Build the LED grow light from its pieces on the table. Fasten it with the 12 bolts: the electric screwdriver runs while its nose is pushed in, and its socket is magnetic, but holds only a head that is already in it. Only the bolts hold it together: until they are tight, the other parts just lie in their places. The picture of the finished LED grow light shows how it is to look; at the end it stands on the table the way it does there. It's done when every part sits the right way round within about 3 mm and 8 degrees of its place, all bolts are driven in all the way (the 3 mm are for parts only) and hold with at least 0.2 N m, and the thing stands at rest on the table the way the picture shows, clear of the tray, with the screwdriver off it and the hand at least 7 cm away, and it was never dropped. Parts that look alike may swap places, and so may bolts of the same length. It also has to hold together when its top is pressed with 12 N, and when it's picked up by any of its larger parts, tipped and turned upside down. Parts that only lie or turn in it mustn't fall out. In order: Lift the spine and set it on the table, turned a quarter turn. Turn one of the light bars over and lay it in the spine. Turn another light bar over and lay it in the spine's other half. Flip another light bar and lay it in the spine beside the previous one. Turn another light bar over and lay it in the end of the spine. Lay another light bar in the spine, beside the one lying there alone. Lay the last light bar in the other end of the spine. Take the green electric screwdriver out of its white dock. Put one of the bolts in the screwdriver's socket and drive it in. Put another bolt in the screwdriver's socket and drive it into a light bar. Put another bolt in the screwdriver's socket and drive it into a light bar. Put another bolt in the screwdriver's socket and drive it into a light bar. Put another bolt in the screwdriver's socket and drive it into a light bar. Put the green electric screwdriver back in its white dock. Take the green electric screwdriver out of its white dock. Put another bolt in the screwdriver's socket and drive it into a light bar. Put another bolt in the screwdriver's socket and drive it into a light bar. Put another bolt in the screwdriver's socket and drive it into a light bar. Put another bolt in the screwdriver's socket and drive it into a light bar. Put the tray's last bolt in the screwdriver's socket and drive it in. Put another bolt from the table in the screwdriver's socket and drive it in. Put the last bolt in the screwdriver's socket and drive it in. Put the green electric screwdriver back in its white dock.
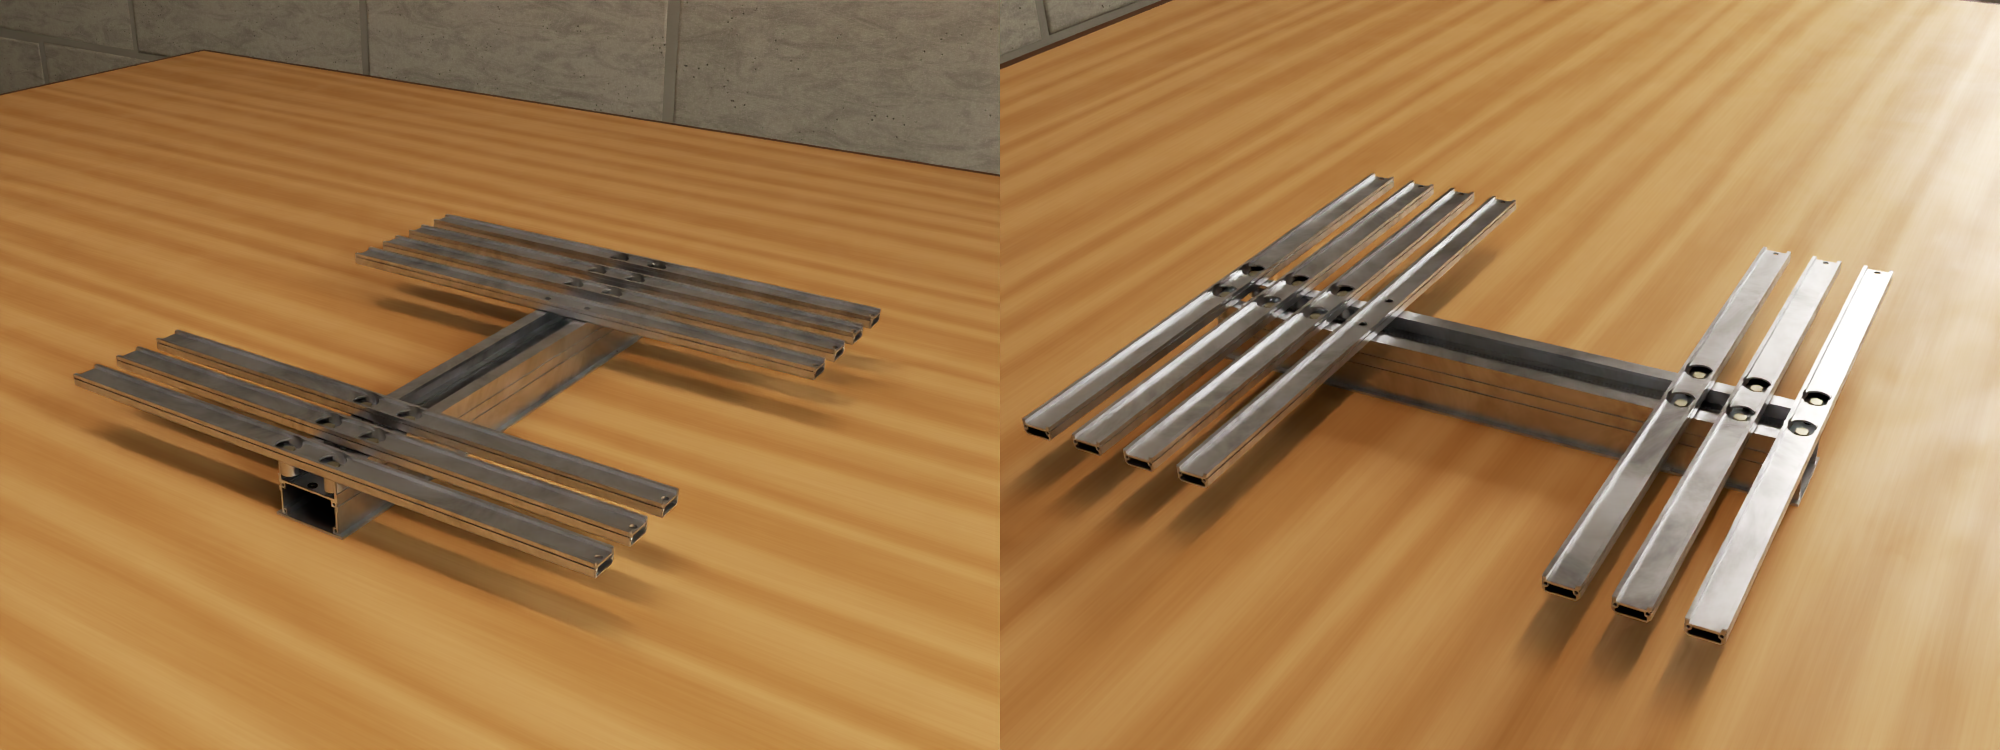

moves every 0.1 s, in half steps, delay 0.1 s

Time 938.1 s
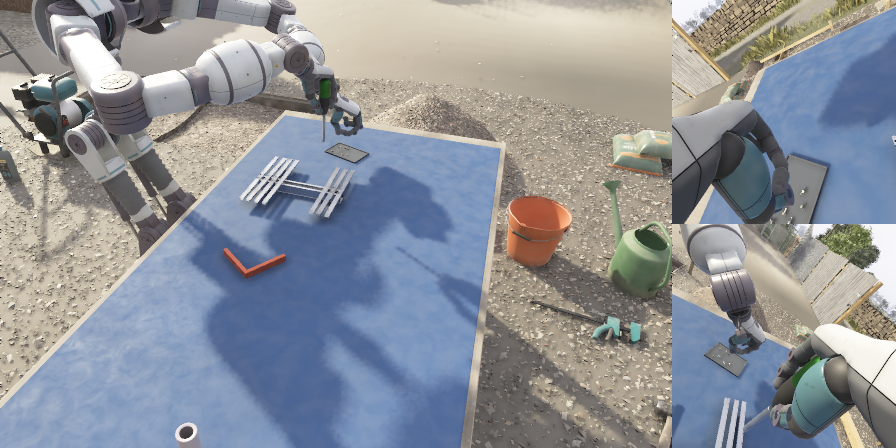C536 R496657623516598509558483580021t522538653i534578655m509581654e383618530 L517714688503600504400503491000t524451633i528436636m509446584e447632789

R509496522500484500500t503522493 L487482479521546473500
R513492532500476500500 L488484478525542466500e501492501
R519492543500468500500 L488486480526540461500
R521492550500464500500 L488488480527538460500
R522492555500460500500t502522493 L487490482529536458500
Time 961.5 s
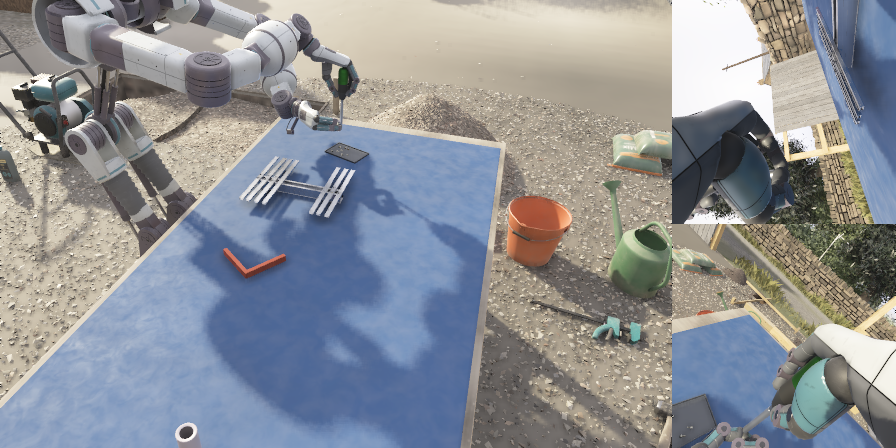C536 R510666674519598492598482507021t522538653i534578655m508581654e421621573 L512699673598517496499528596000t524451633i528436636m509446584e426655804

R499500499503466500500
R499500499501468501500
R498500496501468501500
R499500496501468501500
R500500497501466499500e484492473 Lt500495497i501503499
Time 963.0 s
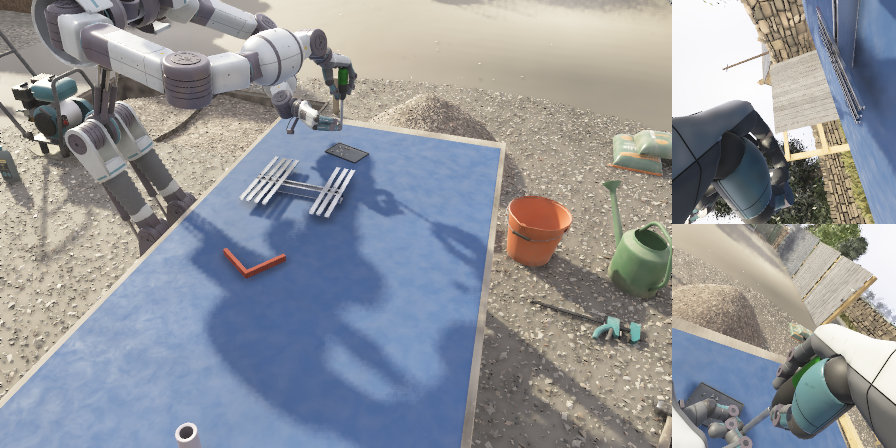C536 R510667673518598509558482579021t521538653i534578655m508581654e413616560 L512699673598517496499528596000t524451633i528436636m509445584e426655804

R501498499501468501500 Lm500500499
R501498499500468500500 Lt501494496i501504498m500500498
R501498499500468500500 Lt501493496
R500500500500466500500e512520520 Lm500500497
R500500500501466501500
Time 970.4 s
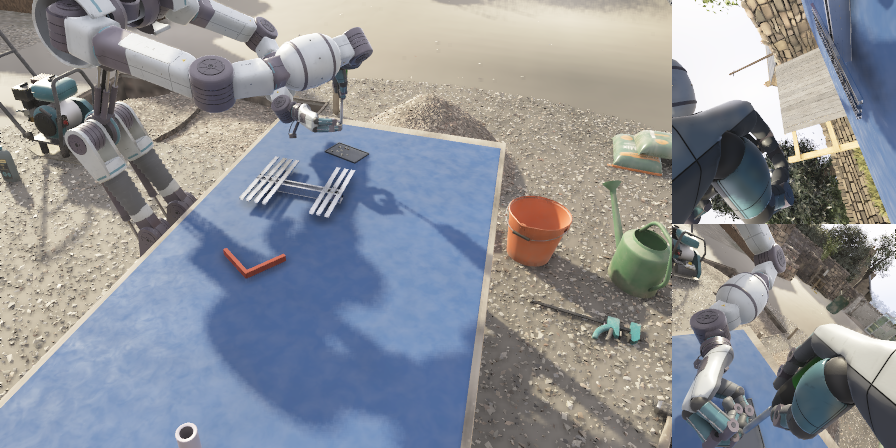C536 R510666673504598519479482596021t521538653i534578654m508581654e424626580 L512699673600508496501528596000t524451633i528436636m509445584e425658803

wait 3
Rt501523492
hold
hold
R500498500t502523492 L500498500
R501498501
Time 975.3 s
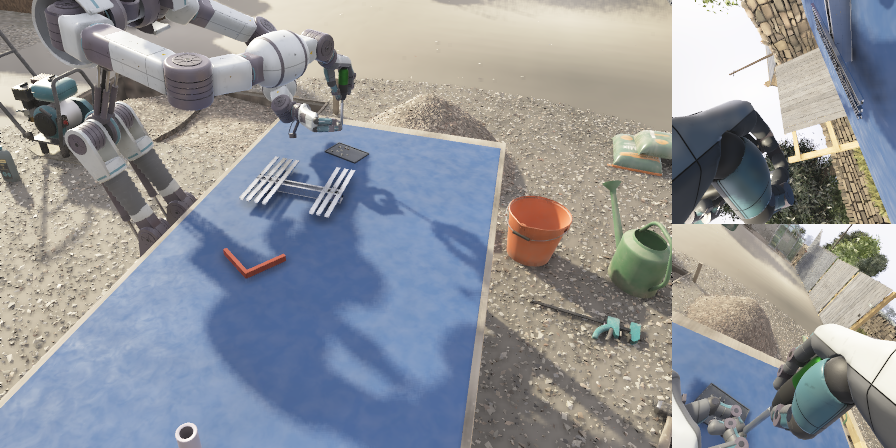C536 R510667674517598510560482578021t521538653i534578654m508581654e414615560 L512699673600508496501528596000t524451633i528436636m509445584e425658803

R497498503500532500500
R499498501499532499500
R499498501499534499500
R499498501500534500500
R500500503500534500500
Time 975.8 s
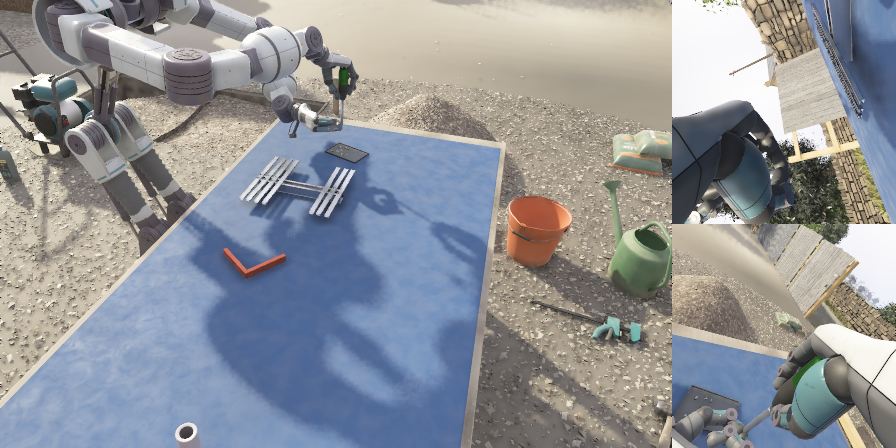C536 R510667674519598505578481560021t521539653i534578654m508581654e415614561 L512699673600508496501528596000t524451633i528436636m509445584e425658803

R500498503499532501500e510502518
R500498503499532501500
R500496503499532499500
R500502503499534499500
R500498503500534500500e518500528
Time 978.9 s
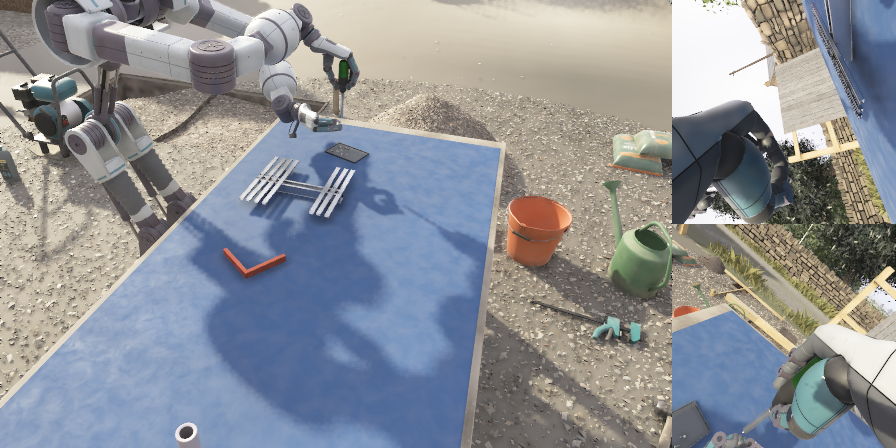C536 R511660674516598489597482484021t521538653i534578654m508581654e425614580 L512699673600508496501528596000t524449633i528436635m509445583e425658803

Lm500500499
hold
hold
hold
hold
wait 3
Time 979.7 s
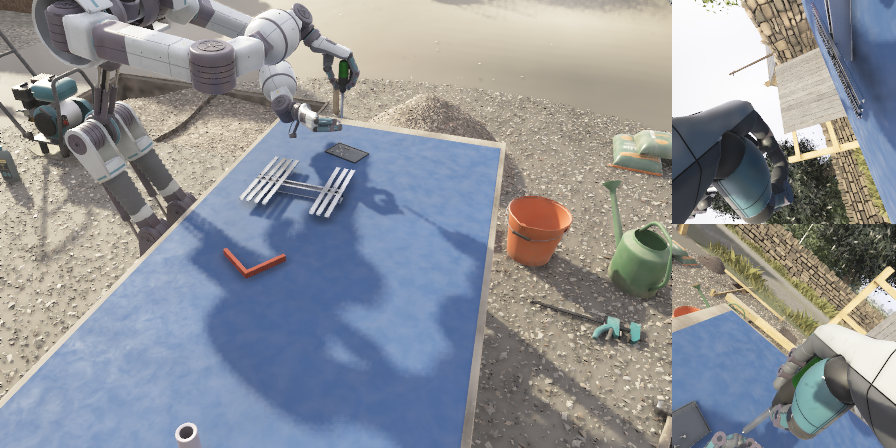C536 R511660674516598489597482484021t521538653i534578654m508581654e425614580 L512699673600508496501528596000t524449633i528436635m509445582e425658803

R500496497t502524492 Lt501495497i501506496m500500501
R501490493 Lt502490495i502510494
R501480484 L499502499499500501500
R499472469e491480475 L496502493497500506500
R498468451t502523492 L490504485496498513500t502492496i502508495m500500501
R492470431 L482506472493496524500t501497497i501503497m500501504
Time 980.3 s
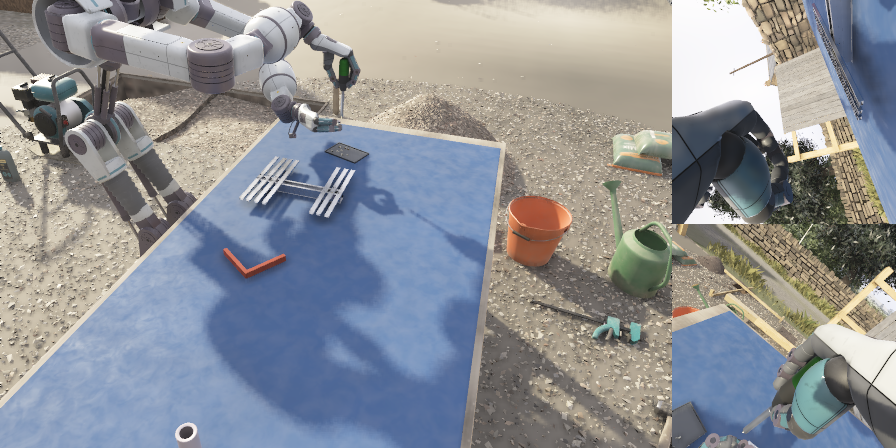C536 R511656670517598489597482484021t521539653i534578654m508581654e423611575 L512699673599511496501529596000t524448633i528436635m509445583e425659803

R484478418500498500500e462488430 L475510459491492536500t500504499i499495499m499500507
R478496413500492500500 L466516448487492548500t500507501i499492501m499500508
R478514416500486500500 L461520440483490556500t500507502i499493501m500500506e532500461
R481532424501478501500 L461522437481490560500i499496501m500500503
R489542434501472501500e439520425 L462522436483490561500
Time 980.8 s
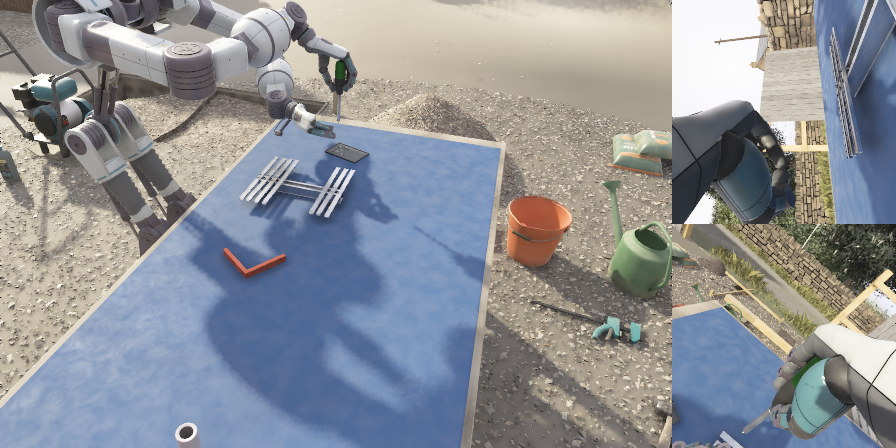C536 R507655650518598490598481490021t521538653i534578654m508581654e411612556 L504705661589546499482536591000t524455633i528429635m509446592e432660795

R493552441500466500500 L462524439481490563500
R496556446500462500500t502524492 L463522440481490563500
R496560449501460501500 L465522438481490563500e536494451
R496558449503458500500e444516449 L466522437483490561500
R498560451503458500500 L468524438483490561500
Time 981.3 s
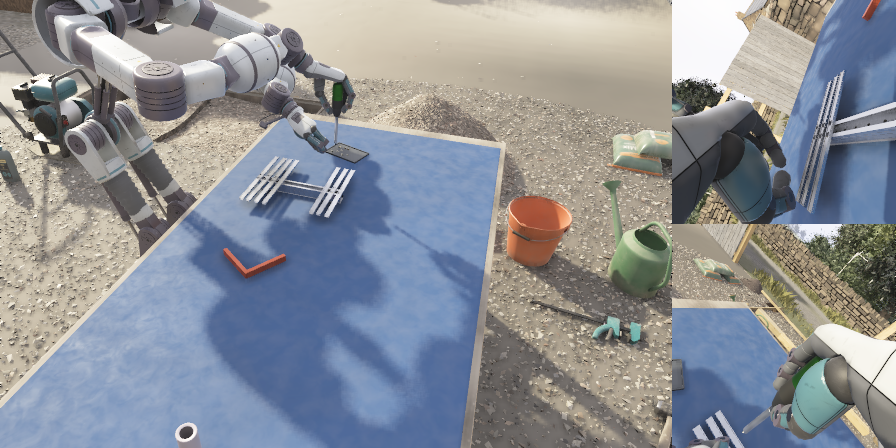C536 R505669636519598495596482521021t521539653i534578654m508581654e396618541 L493712645553585495455533583000t524455633i527428636m508446593e440659783

R499558449501460499500 L468526441483490561500
R498558451501460501500 L468530444481490560500
R496556455501462501500 L471534450483492556500
R498544462503468500500e480494483 L477536458487492546500
R499534469501476499500 L482534469491494533500
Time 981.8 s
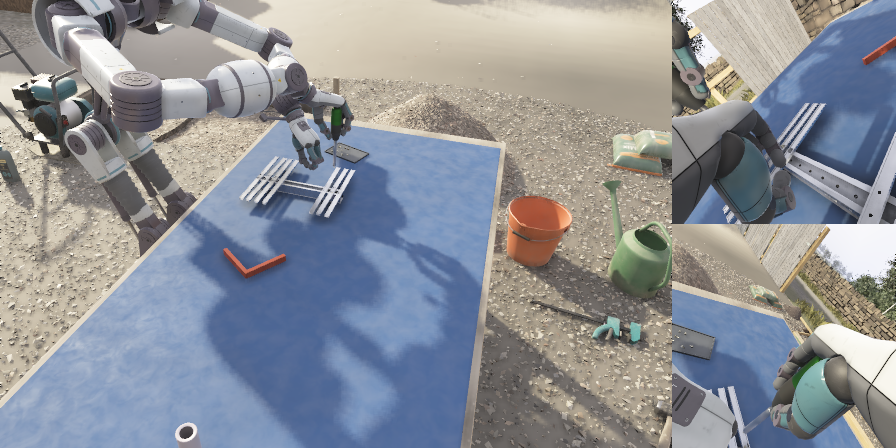C536 R505685624519598503582482554021t521539653i534578654m508581654e387619533 L483722629504599483435515574000t524455633i527428636m508446593e444661772

R501520479501484499500 L488534480492496520500e501510484
R500510489500490500500 L494528492496498510500
L497520497
L499512499
R499500501t503523492
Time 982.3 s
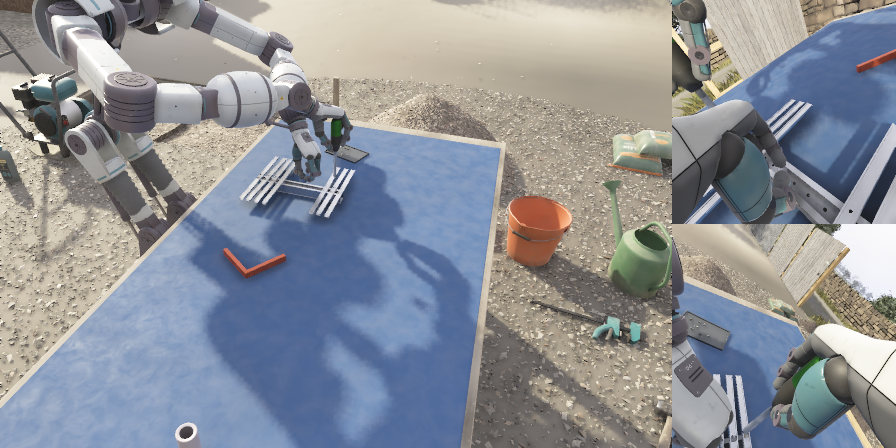C536 R505688621519598505577482561021t521539653i534578654m508581654e386618532 L480728626494598480432511572000t524455633i527428636m508446593e444664769

hold
hold
Rt502524492
hold
hold
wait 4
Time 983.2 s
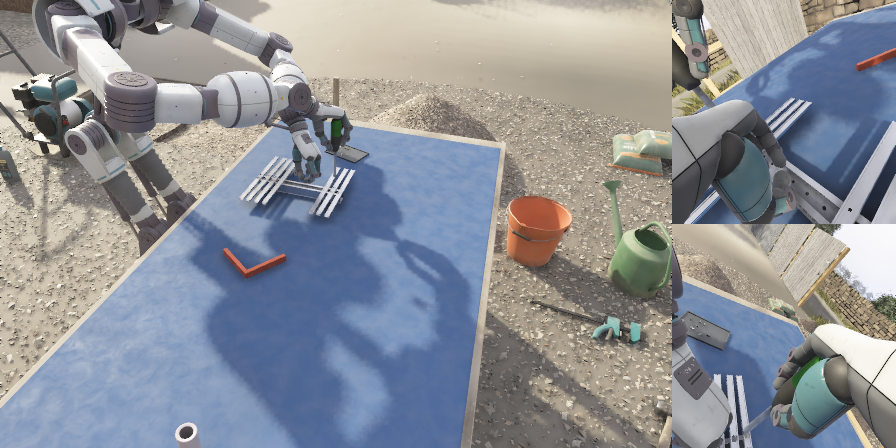C536 R505688621519598505577482561021t521539653i534578654m508581654e386619532 L480728626495598480432511572000t524455633i527428636m508446593e444664769

hold
hold
hold
hold
hold
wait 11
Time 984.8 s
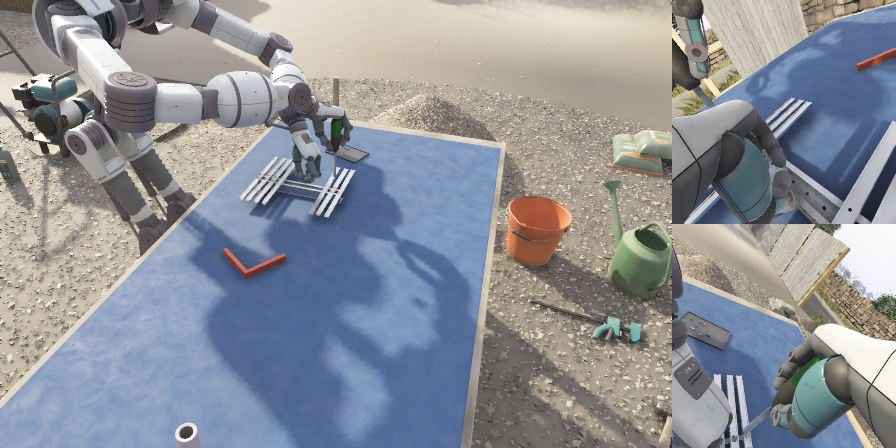C536 R505688621519598505577482561021t521539653i534578654m508581654e386619532 L480728626495598480432511572000t524455633i527428636m508446593e444664769

hold
hold
hold
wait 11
R500502500
R500506500
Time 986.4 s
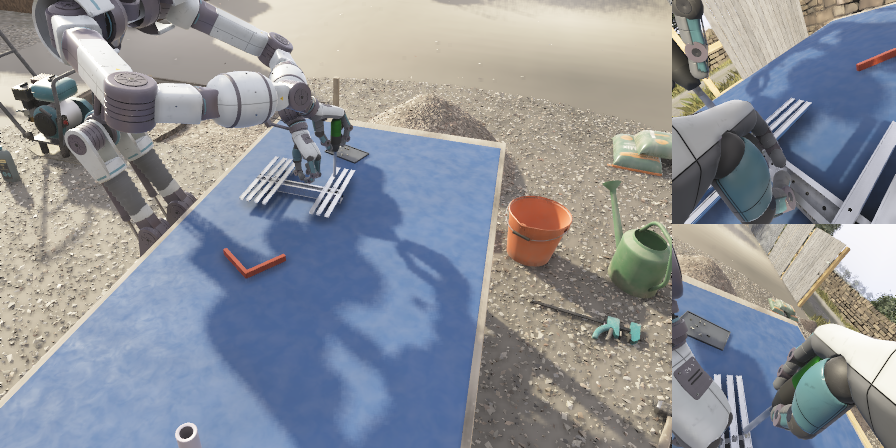C536 R505688621519598505577482561021t521539653i534578654m508581654e386619532 L480728626495598480432511572000t524455633i527428636m508446593e444664769

R500510500501500501500
R499510499
R499510499
R500510500t503523492
R500510500
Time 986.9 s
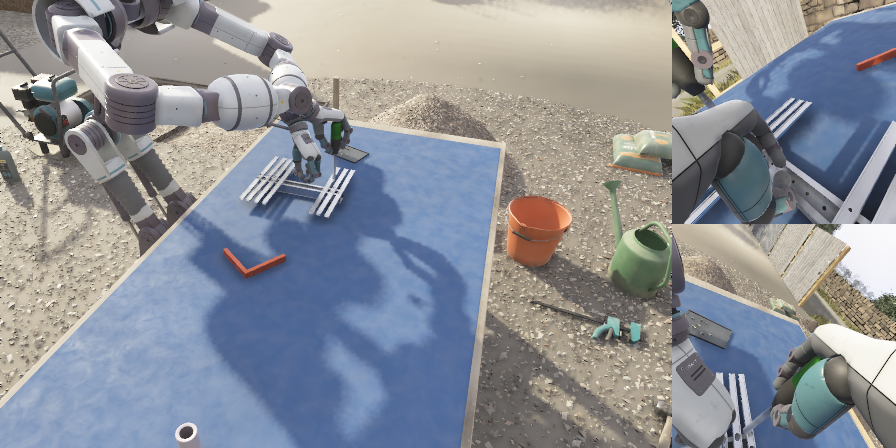C536 R505691621519598505577482561021t521539653i534578654m508581654e387620533 L480728626495598480432511572000t524455633i527428636m508446593e444664769

R501510499
R501510499
R500510500501500499500t502524492
R499510501
R499510499
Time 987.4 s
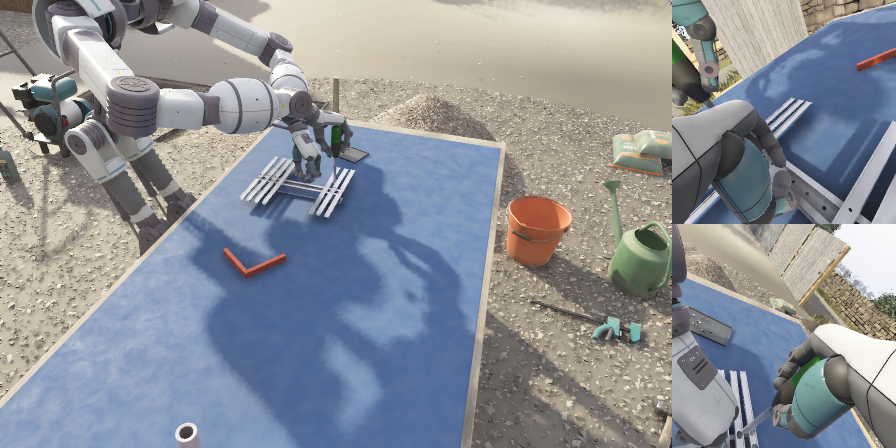C536 R505695620519598506577481561021t521539653i534578654m508581654e386622533 L480728626495598480432511572000t524455633i527428636m508446593e444664769

R500510500
R499512501501500501500
R499512501e503498503
R500508500
R501504499
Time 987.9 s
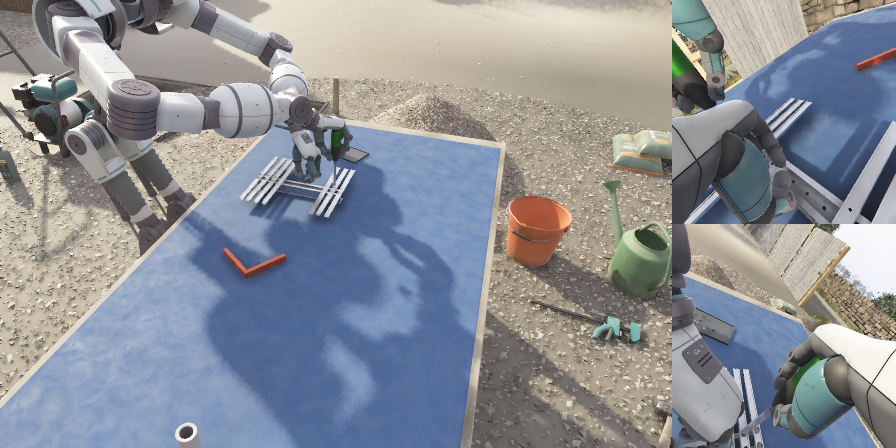C536 R505698621518598507577481561021t521539653i534578654m508581654e387623534 L481728626495598480432511572000t524455633i527428636m508446593e444663769

L499500501
R500502500
hold
R499500501
R499500501
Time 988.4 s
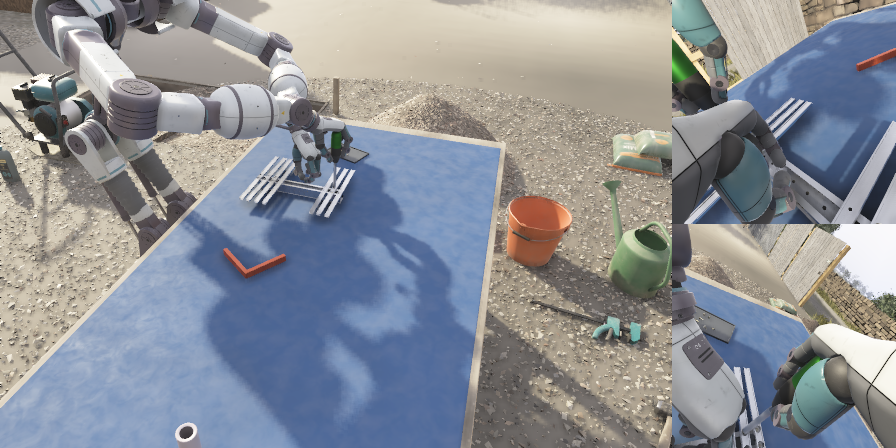C536 R505699621519598507577481561021t521539653i534578654m508581654e387623534 L480728627495598480432511572000t524455633i527428636m508446593e444663769

hold
R500500500
hold
R500502500
hold
R500498500
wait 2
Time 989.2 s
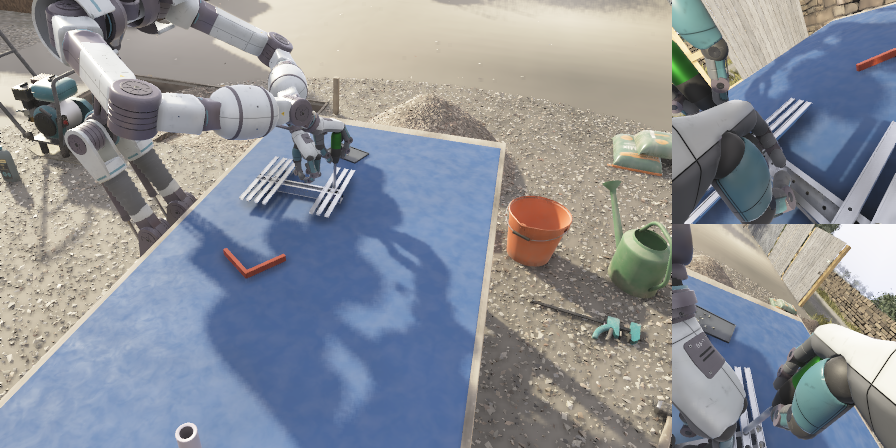C536 R505699621519598507577481561021t521539653i534578654m508581654e387624534 L480728627495598480432511572000t524455633i527428636m508446593e444663769

hold
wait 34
R497500500
R497500500499500499500
R499500499t503523492
hold
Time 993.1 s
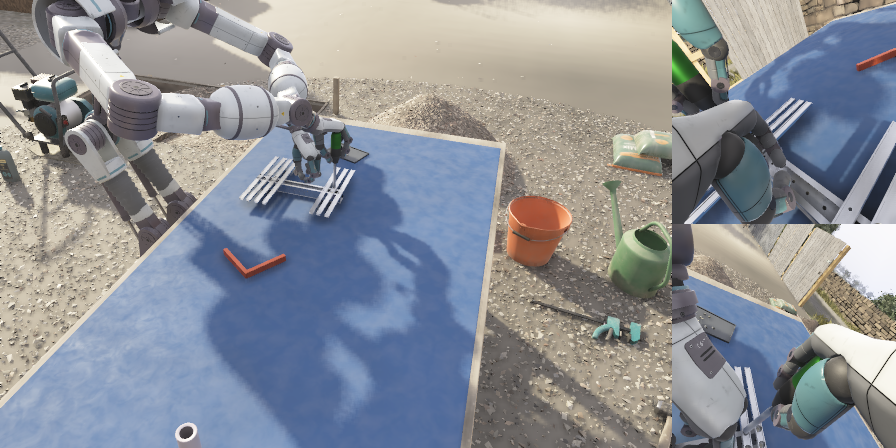C536 R505699621519598506577481561021t521539653i534578654m508581654e387624534 L480728627495598480432511572000t524455633i527428636m508446593e444663769

hold
R501500499t503524492
hold
R501498499
hold
R501498501
R500498503
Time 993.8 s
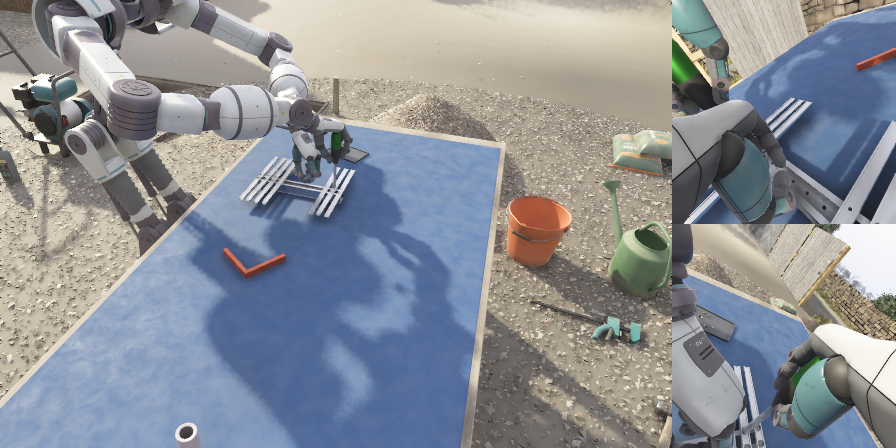C536 R505699620519598506577481561021t521539653i534578654m508581654e387624534 L480728627495598480432511572000t524455633i527428636m508446593e444663769

R499498504
R497498503
hold
R496498499
R497498497
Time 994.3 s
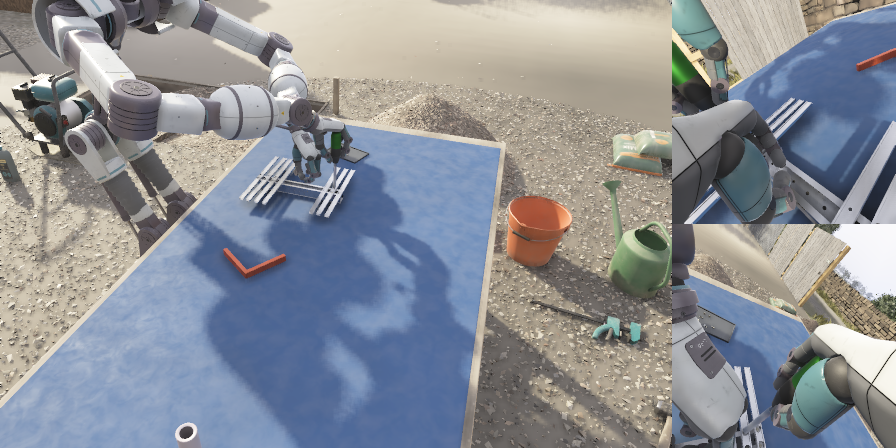C536 R505699621519598506577481561021t521539653i534578654m508581654e387624534 L480728627495598480432511572000t524455633i527428636m508446593e444663769

R499498496
R501500499
hold
R501500501
R501502501
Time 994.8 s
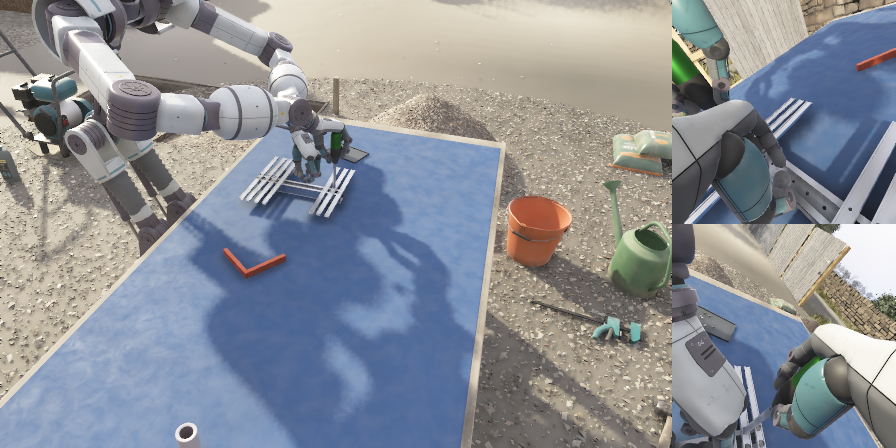C536 R505699620519598506577481561021t521539653i534578654m508581654e387624534 L480728627495598480432511572000t524455633i527428636m508446593e444663769

hold
R500498500
hold
hold
hold
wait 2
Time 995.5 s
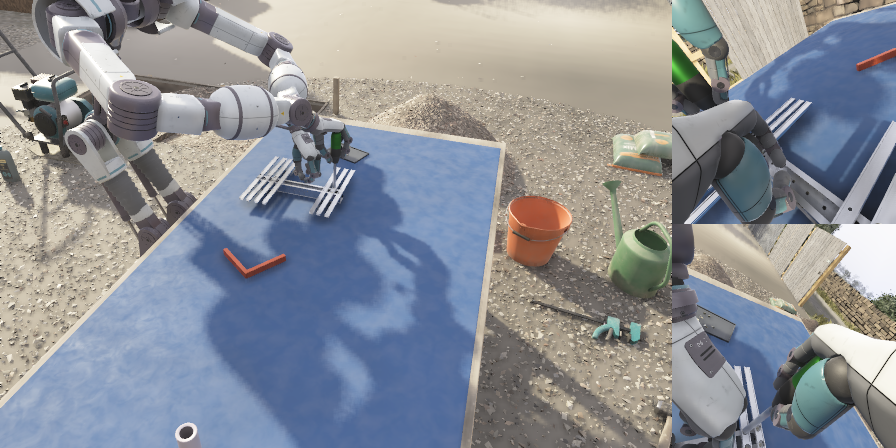C536 R505699620519598506577481561021t521539653i534578654m508581654e387624534 L480728627495598480432511572000t524455633i527428636m508446593e444663769

Rt502523492
hold
hold
Rt502524492
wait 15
Rt502523492
hold
hold
Rt502524492
hold
hold
hold
hold
hold
hold
hold
hold
R499500499
R500500500
hold
R501500501
hold
R503500500
hold
R501500501
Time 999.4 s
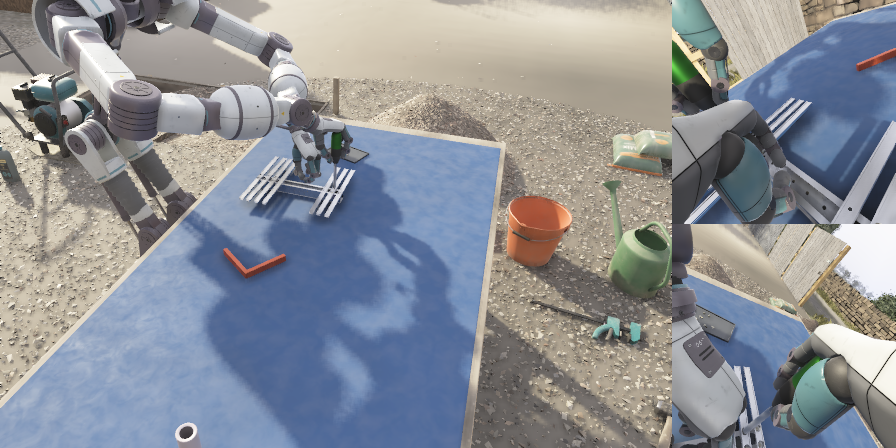C536 R505700620519598506577481561021t521539653i534578654m508581654e387624534 L480728627495598480432511572000t524455633i527428636m508446593e444663769

R497496503
R496496501
hold
R497498497
Rt503523492
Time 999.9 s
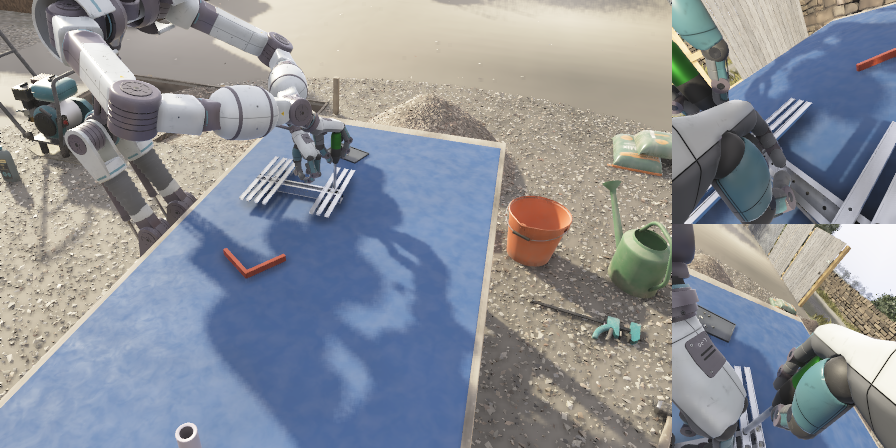C536 R505699620519598506577481561021t521539653i534578654m508581654e387624534 L480728627495598480432511572000t524455633i527428636m508446593e444663769

R500498497
R501500499m500487494
R503500500t503524492
hold
hold
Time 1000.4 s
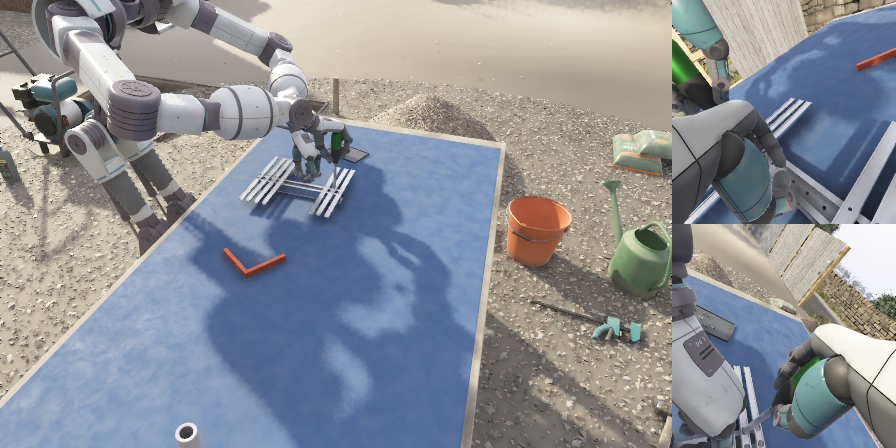C536 R505699620519598506577481561020t521539653i534578654m508581654e387624534 L480728627495598480432511572000t524455633i527428636m508446593e444663769

hold
R500502500
hold
R500498500
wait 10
Rt502524492
hold
hold
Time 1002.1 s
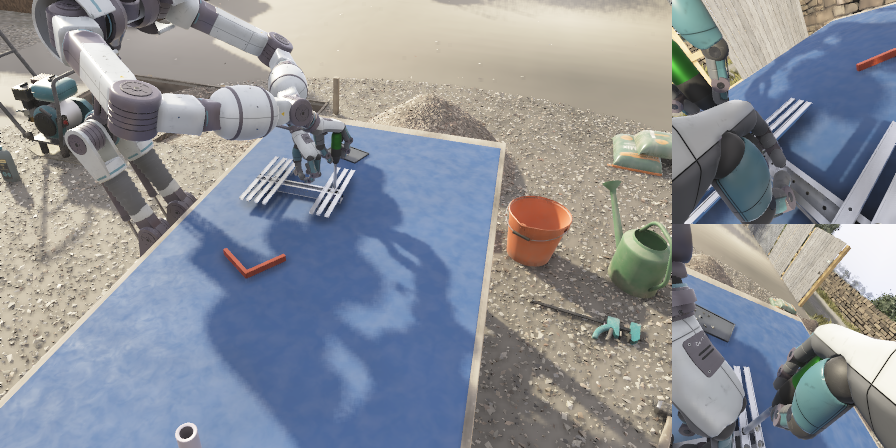C536 R505699620519598506577481561021t521539653i534578654m508581654e387624534 L480728627495598480432511572000t524455633i527428636m508446593e444663769

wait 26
R499496501
R499494501
hold
hold
hold
hold
hold
R497500500
hold
R499500499
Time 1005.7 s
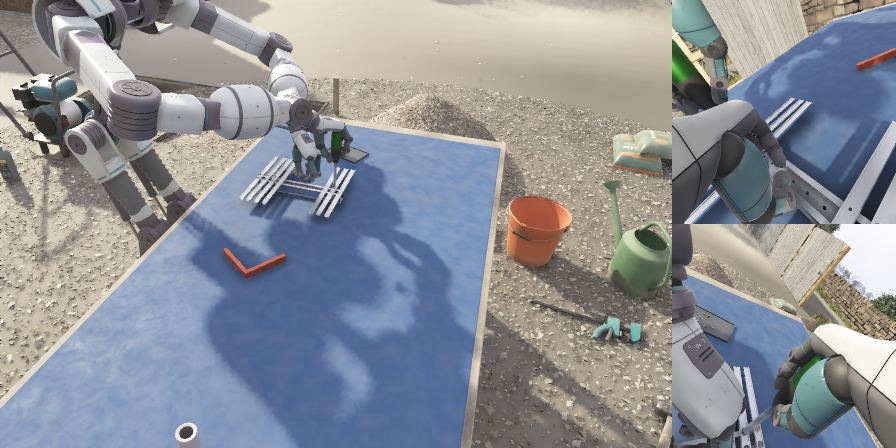C536 R505699621519598506577481561021t521539653i534578654m508581654e387624534 L480728627495598480432511572000t524455633i527428636m508446593e444663769

R500500500
R500502500
hold
R500498500m500487495
hold
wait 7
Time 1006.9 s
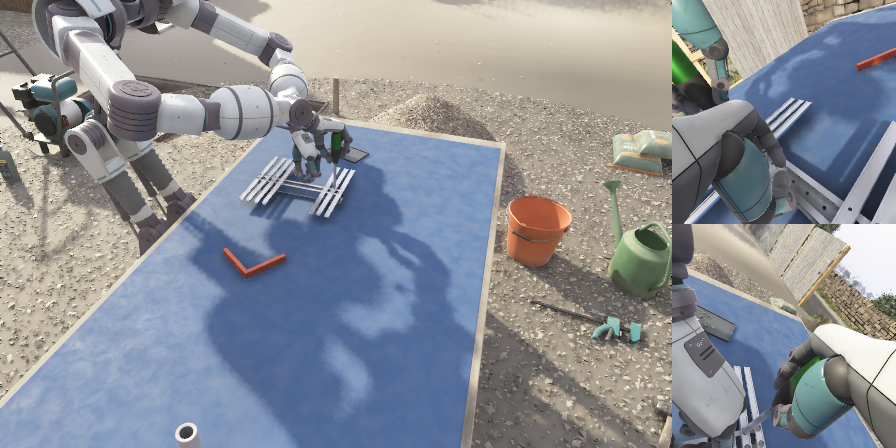C536 R505699620519598506577481561021t521538653i534578654m509581654e387624534 L480728627495598480432511572000t524455633i527428636m508446593e444663769

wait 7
Rt503523492
hold
hold
Rt503524492i498489497
hold
hold
Rt502523492
hold
Rm500488495
hold
hold
hold
Rt502522493
hold
hold
hold
hold
hold
Ri499490497
R500500500
hold
hold
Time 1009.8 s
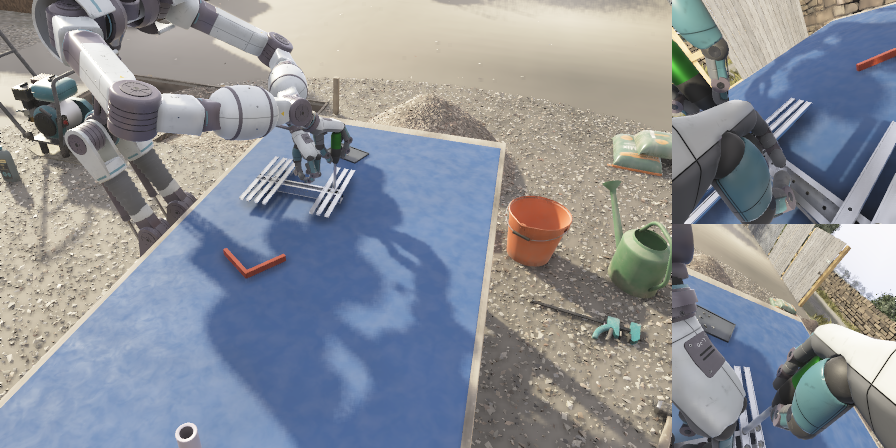C536 R505699620519598506577481561021t521538653i534577655m509582654e387624534 L480728627495598480432511572000t524455633i527428636m508446593e444663769

R501500501
hold
R500500503
R500500503
hold
R500498500
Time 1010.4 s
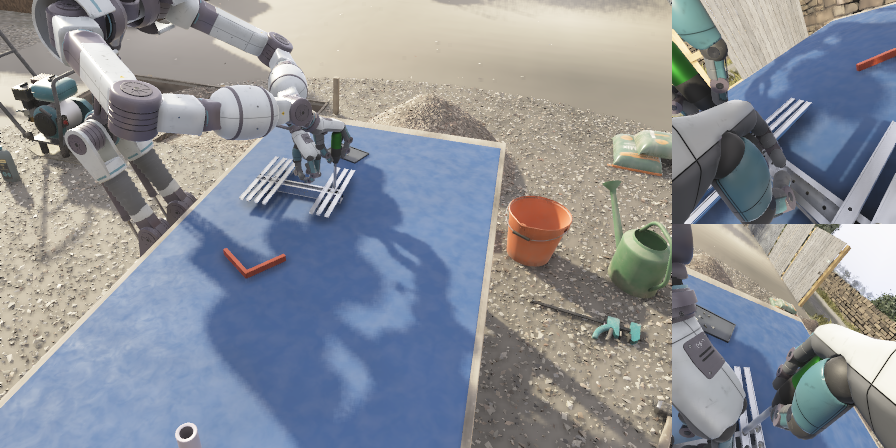C536 R505699621519598506577481561021t521538653i534577655m509582654e387624534 L480728627495598480432511572000t524455633i527428636m508446593e444663769

R497498500
hold
Rt503521493
hold
hold
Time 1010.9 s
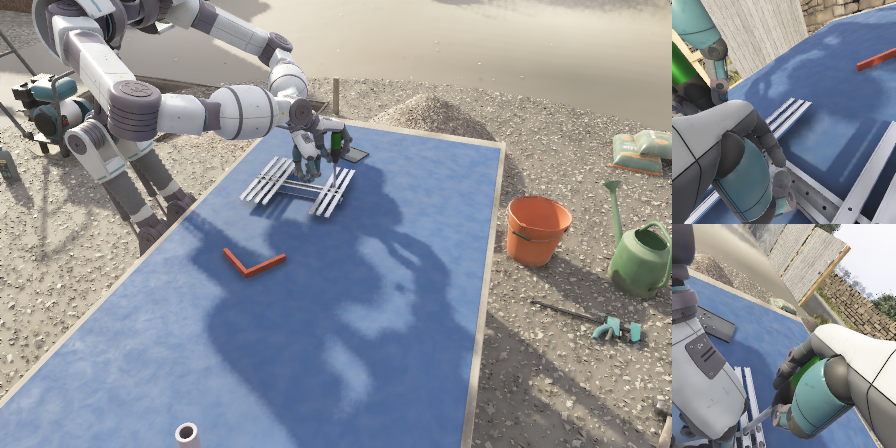C536 R505699621519598506577481561021t522538653i534577655m509581654e387625534 L480728627495598480432511572000t524455633i527428636m508446593e444663769

Rt502522493
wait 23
Rt503521493
hold
hold
R500500500t502522493i497490497
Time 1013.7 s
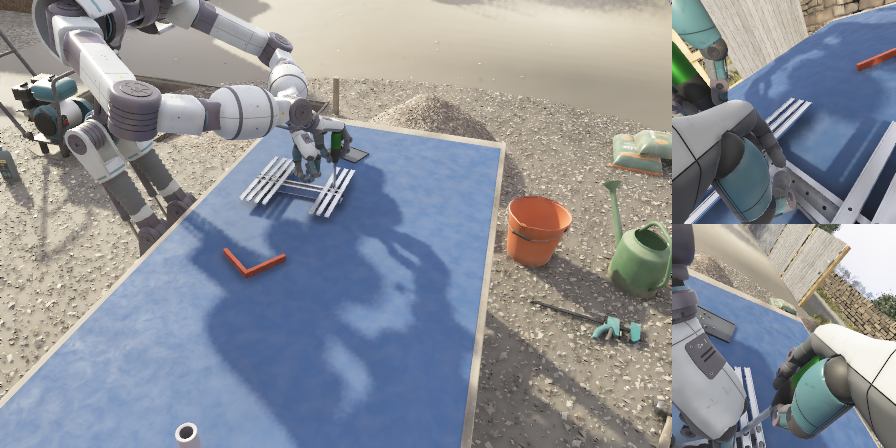C536 R505699621519598506577481561021t522538653i534578655m509581654e387625534 L480728627495598480432511572000t524455633i527428636m508446593e444663769

hold
hold
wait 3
R500500497
hold
hold
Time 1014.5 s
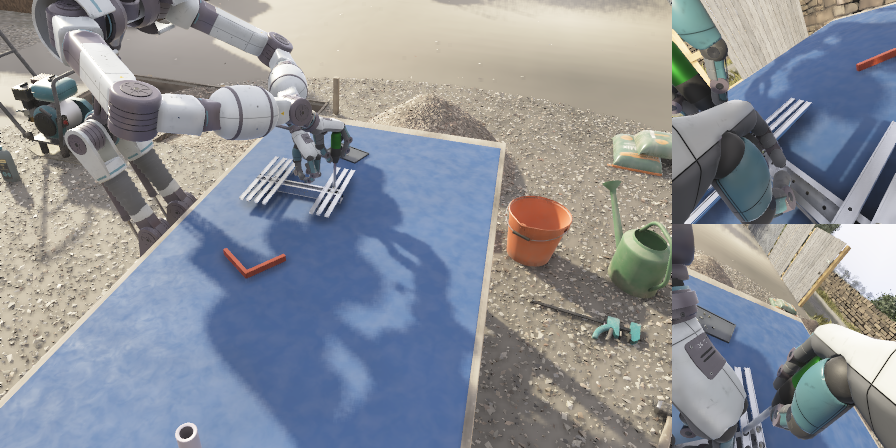C536 R505699621519598506577481561021t522538653i534578655m509581654e387625534 L480728627495598480432511572000t524455633i527428636m508446593e444663769

R501500499
hold
R501500499
R501500499
hold
R503500500
R503500503
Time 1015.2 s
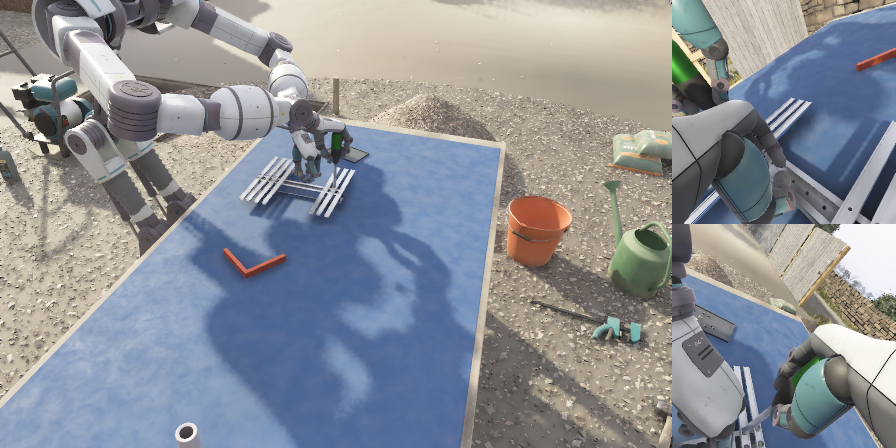C536 R505699620519598506577481561021t522538653i534578655m509581654e387625534 L480728627495598480432511572000t524455633i527428636m508446593e444663769

R500500506
R497496506
R494496503
hold
R496498499501500499500
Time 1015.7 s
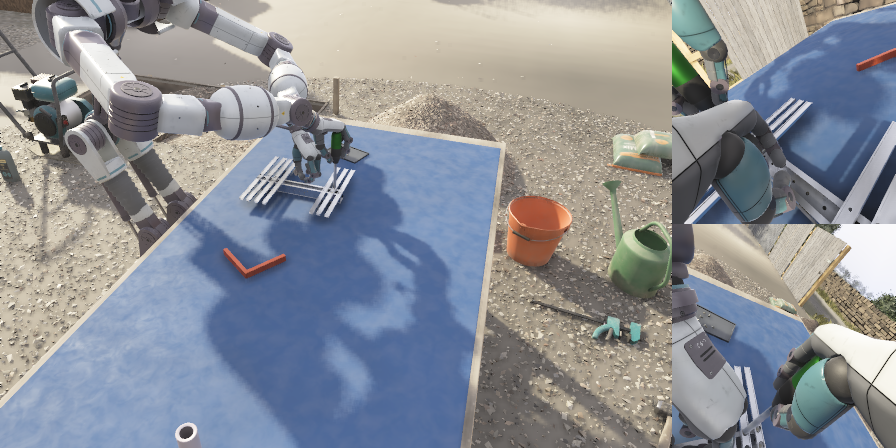C536 R505699621519598506577481561021t521538653i533578655m509581654e387625534 L480728627495598480432511572000t524455633i527428636m508446593e444663769

R497498497
R499498496
hold
R501500499
hold
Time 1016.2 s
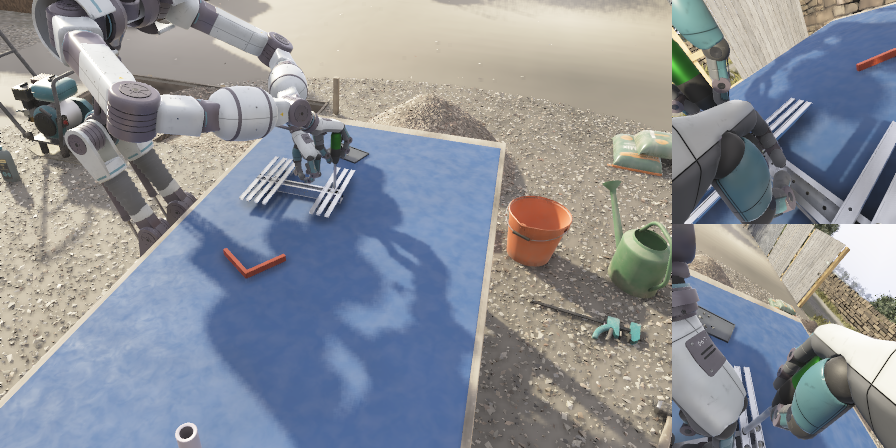C536 R505699620520598506577481561021t522538653i534578655m509581654e386625534 L480728627495598480432511572000t524455633i527428636m508446593e444663769

R501500501
R501500501
hold
R500502500
hold
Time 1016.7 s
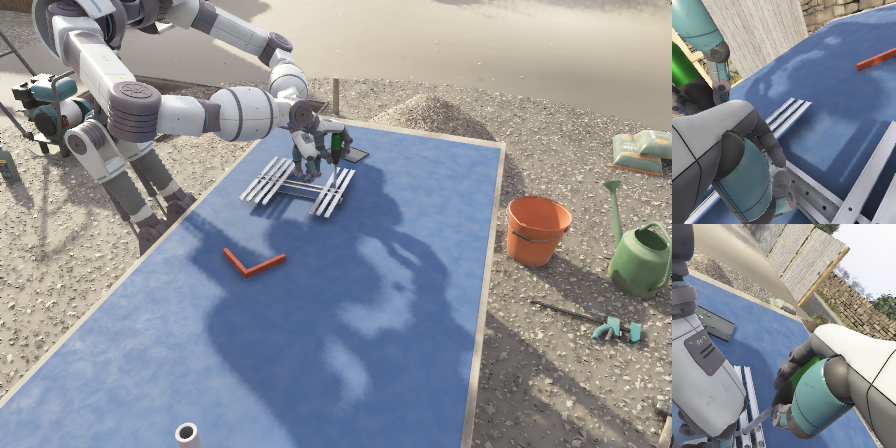C536 R505700620520598506577481561021t522538653i533578655m509581654e386625534 L480728627495598480432511572000t524455633i527428636m508446593e444663769

hold
R500500500
hold
R500502500
hold
R500504500
R500498500
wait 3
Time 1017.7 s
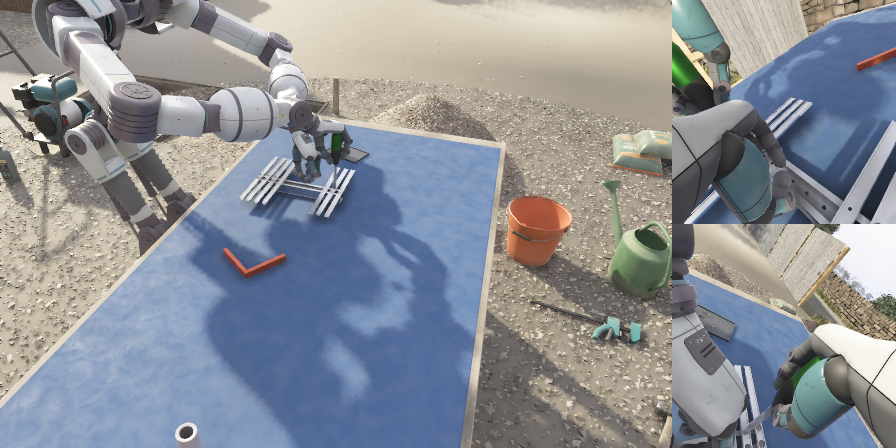C536 R505700620519598506577481561021t522538653i534578655m509581654e387626534 L480728627495598480432511572000t524455633i527428636m508446593e444663769

hold
hold
Rt502522493
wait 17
Ri499490497
hold
hold
hold
hold
Rt502521493
hold
